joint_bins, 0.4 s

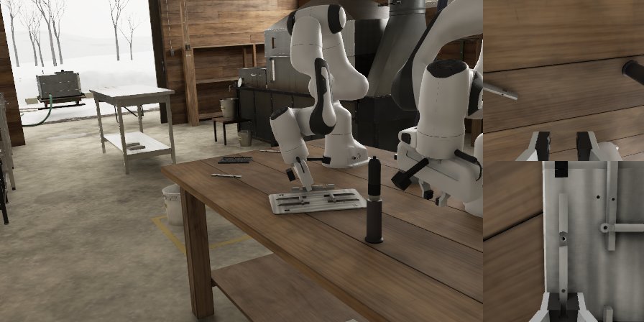R joints 26 23 9 140 25 30 36, 407 -90 34, -29 13 -95, 42 91 -1, 5. L joints -49 7 26 132 3 51 -29, 511 539 187, -12 -16 -98, -6 -98 16, 24. Camera 1281 1202 523, -42 -87 -24, -89 45 -6

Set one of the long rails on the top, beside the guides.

128 128 128 128 128 128 128 0 132 158 102 113 102 99 223 77
